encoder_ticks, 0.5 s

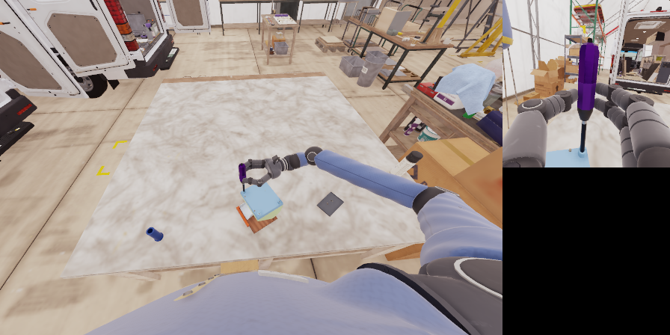R joints 39 48 -63 104 -38 48 125, 576 -11 334, -30 95 4, 95 30 1, 23, tips 0 -24 176, 15 23 177, -15 22 178. Torso joints 904. Base. Head -4 51. Camera 130 -13 954, 62 -4 -78, -7 -100 0
2490,2593,1331,3229,1614,2598,3471,23,0,-24,176,15,23,177,-15,22,178,904,0,0,2048,2005,2632

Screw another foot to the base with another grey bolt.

2490,2592,1328,3225,1612,2600,3466,9,0,6,163,15,1,168,-15,-2,169,904,0,0,2048,2006,2632
